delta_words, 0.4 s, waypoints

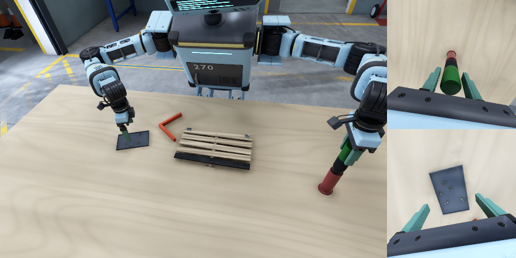R -336 694 715, 0 100 0, -12 0 99, 110. L 420 566 430, 0 100 0, 24 0 97, 50. Base. Camera 767, -5 70 71, 100 7 0

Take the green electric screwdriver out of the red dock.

R away 1 tipaway 0 L down 31 tipaway 0
